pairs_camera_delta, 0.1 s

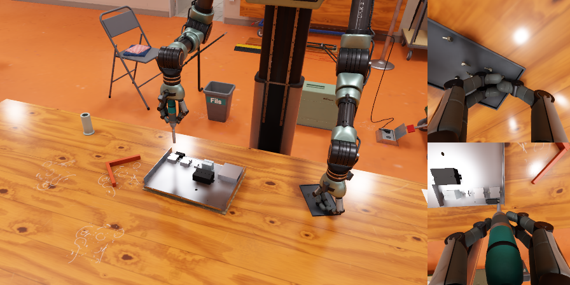R -147 -86 1258, -3 82 58, -93 -24 28, 19, tips 0 -18 145, 12 20 146, -12 17 146. L 373 223 1138, -1 82 57, 49 50 -71, 0, tips 0 6 128, 12 -4 130, -12 -3 130. Base. Camera 827, 2 -82 -57

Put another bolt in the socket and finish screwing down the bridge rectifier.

R: position x=+0 y=-1 z=+0 grip=-15 thumb thumb_x=+0 thumb_y=+24 thumb_z=-11 index index_x=+0 index_y=-25 index_z=-11 middle middle_x=+0 middle_y=-17 middle_z=-6 | L: position x=+0 y=+0 z=+0 thumb thumb_x=+0 thumb_y=-1 thumb_z=-1 index index_x=+0 index_y=+2 index_z=-1 middle middle_x=+0 middle_y=+1 middle_z=-1
